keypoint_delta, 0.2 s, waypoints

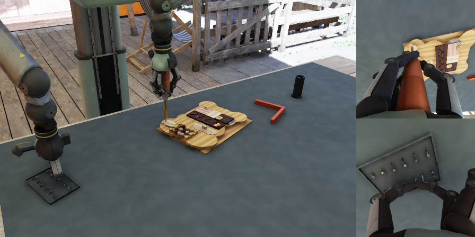R -372 627 758, -5 100 7, -52 -8 85, 8, tips 0 -14 129, 23 102 129, 0 12 130, -23 103 129. L -43 486 1057, 5 100 2, 85 -5 52, 27, tips 0 17 144, 23 -1 146, 0 -28 146, -23 -2 146. Base. Camera 644, 0 50 87, 100 0 0

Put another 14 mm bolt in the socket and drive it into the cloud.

R500500500503500496498500504t500500500i500500500m500500500r500500500 L500501500487502493512500509t500481492i500500500m500525491r500502499 B500500500
